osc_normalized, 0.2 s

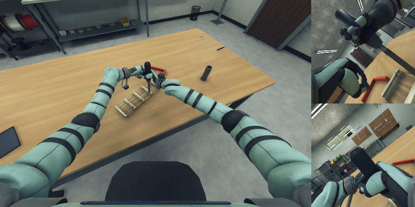R 602 91 176, 3 100 -9, 100 -3 -4, 0, tips 12 35 101, 17 32 101, 3 25 97. L 684 68 100, 37 -50 -78, -39 68 -62, 0, tips 15 -35 90, 16 -44 91, 5 -36 58. Base. Head 0 48. Camera 147 0 578, 55 0 -83, 0 -100 0

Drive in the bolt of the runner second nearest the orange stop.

[0.002, 0.000, -0.012, 0.000, 0.000, 0.000, 1.00, 0.000, 0.000, 0.000, 0.000, 0.000, 0.000, 0.000, 0.000, 0.000, 0.000, 0.000, 0.000, 0.000, 0.000, 0.000, 1.00, 0.000, 0.000, 0.000, 0.000, 0.000, 0.000, 0.000, 0.000, 0.000, 0.000, 0.000, 0.000, 0.000, 0.000]
